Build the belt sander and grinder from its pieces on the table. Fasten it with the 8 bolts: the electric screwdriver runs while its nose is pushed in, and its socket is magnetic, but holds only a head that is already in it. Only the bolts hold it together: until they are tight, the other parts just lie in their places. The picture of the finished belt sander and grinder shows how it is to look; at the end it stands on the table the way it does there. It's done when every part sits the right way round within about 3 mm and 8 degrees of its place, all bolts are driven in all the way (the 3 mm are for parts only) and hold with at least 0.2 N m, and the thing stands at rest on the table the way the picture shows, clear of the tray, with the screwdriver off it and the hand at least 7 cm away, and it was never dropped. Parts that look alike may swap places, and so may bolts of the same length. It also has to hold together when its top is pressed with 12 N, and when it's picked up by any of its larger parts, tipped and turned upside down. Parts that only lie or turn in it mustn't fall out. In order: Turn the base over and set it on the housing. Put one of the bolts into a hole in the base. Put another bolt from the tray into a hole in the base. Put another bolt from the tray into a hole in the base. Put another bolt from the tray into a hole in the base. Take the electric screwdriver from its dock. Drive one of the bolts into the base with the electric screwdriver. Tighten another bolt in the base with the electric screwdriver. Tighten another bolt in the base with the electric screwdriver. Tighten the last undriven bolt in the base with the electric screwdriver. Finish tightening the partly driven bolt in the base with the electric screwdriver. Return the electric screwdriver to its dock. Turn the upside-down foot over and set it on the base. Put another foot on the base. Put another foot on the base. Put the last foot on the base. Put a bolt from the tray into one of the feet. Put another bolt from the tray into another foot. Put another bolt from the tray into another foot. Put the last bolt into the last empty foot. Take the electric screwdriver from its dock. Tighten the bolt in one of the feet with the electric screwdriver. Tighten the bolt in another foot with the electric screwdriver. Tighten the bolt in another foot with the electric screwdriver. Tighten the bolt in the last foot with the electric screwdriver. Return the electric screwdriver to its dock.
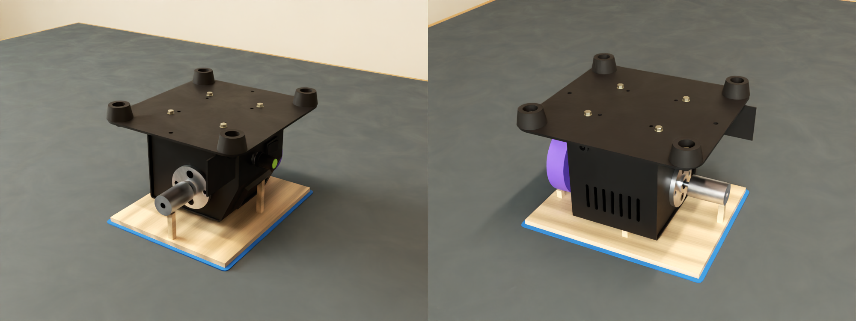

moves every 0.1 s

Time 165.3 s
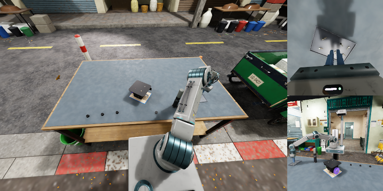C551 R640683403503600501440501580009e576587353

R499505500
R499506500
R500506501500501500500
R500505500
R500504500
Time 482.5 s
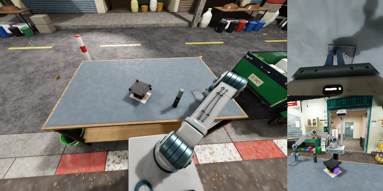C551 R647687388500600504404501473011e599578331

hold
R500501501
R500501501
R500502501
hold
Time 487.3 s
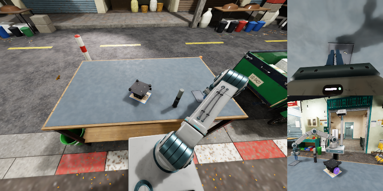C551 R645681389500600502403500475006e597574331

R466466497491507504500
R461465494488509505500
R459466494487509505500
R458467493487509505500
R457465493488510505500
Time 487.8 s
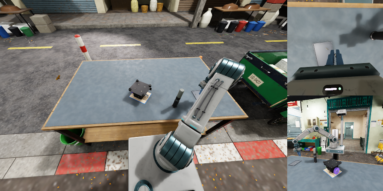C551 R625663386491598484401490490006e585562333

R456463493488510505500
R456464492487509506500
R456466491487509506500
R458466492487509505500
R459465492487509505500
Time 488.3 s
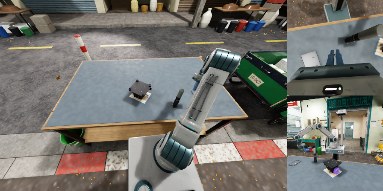C551 R603645382479592466402481510006e574553334

R459465492487510506500
R458466493487510506500
R454469493487510506500
R451474494486511506500
R448482493485511506500
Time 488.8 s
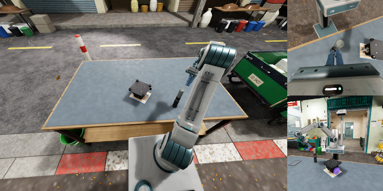C551 R580628378463579451408477533006e566548333

R447489494484512507500
R446497494484512507500
R446504494485512507500
R445510494485512506500
R445513494485512506500
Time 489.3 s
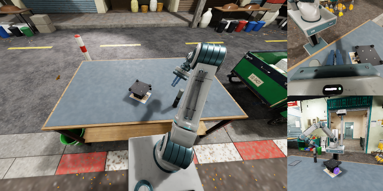C551 R551627374444559441420480557006e560549336

R444515495485512506500
R446516495486512506500
R448518495486511506500
R451519495486511506500
R455520496487511505500
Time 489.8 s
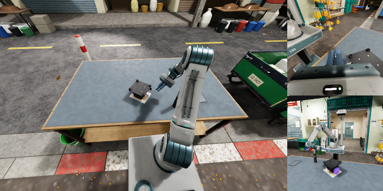C551 R523636371427536442435491576006e555554343

R459519496488510505500
R462516498490509504500
R468516501492507503500
R479518501495505502500
R490521501497503502500
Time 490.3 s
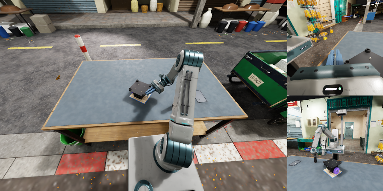C551 R505645370417521448447501585006e552562349

R497519500
R499514499
hold
R500502499
hold
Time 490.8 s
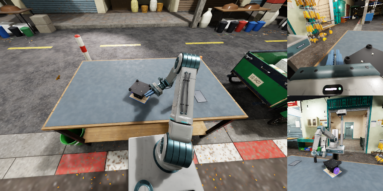C551 R504651370417520449448501585006e552566352

hold
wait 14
R498499505
R495499511
R492500516
R491501517
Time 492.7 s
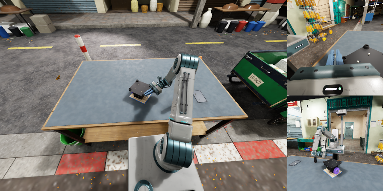C551 R502651374417520448448501585006e551568353

R492502516
R494503513
R496505509
R498506504
R500506501
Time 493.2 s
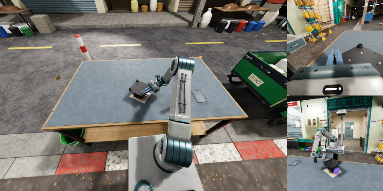C551 R499653380417520448448501585006e550572355

hold
hold
hold
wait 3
R500499500499500500500
hold
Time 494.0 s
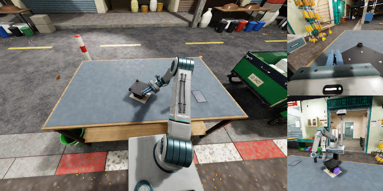C551 R500654380417519448448502585006e550573356

R500500500
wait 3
R500500499
R499500499
R499500499
R499501499
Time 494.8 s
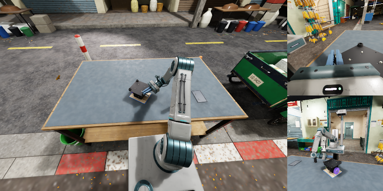C551 R499654380417519448448502585006e549573356

R500502499
hold
R500501500
R500502500
R500502500
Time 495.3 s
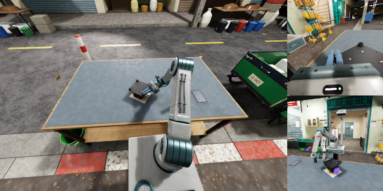C551 R499655380417519448448502585006e550573356

R500502500
R500500500
hold
hold
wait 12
R501500500
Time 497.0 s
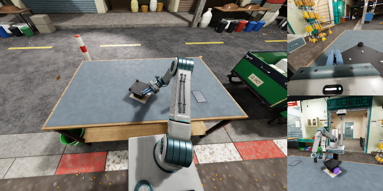C551 R499655380417519448448502585006e549573356

R501501501
hold
R500501500
hold
R500501500
hold
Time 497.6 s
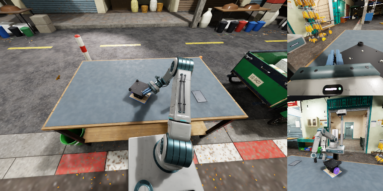C551 R499655380417519448448502585006e550574356

hold
hold
hold
Re504499499
hold
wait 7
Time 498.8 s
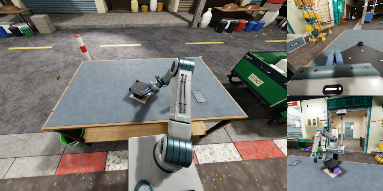C551 R499656380417519448448502585006e551574356

R500500500500500500514
R500500500500500500503
hold
hold
hold
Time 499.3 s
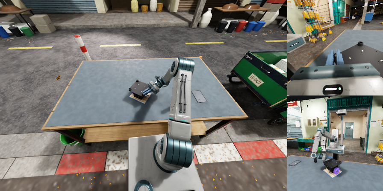C551 R499656380417519448448502585008e551574356

hold
hold
hold
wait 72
R500495500
R500487499
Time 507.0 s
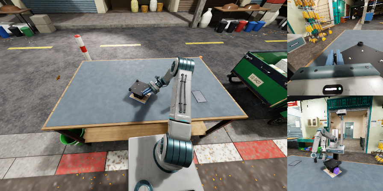C551 R499655380417519448448502585008e551574356

R503479500503500500500
R508475502507499500503
R519483505513498500500
R530497508521497499500
R538508511526495499500
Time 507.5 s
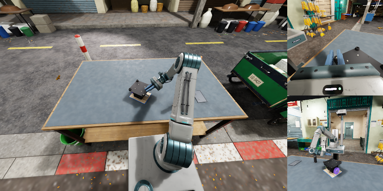C551 R507647382418530451446486583011e553565351

R541511512528493499504
R543513512528492499500
R546514510528491498500
R549514509527490497500
R550513510527489496504
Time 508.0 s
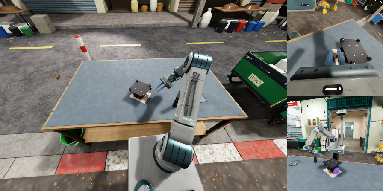C551 R530654388426554461434451557015e562563347

R551512509526488495500
R552510507525487495500
R552510506523486494500
R551511505522485494503
R551511505521485493500
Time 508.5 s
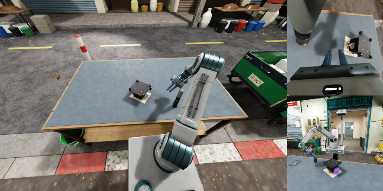C551 R558660392439575473421441514022e571561342

R551511504519484493500
R551512504518484492500
R551513503517483492504
R552513501516483492500
R551514500515482491500
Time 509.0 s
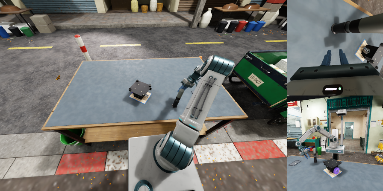C551 R585666394456589485416454471026e580563338

R551515499514482490500
R551515499512482490503
R551514498511482490500
R550513496510482490500
R548512493509482490500
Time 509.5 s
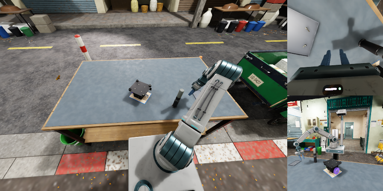C551 R612674393476597494426478436029e588567335

R545512492508483490500
R540511494507485491500
R535508495505486492503
R530507496504488493500
R525507497503490494500
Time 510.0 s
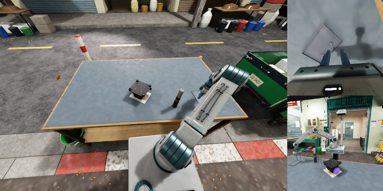C551 R632679390491600501445496417032e594570331

R519507497502492495500
R512507498501495496500
R506506499501497498500
hold
hold
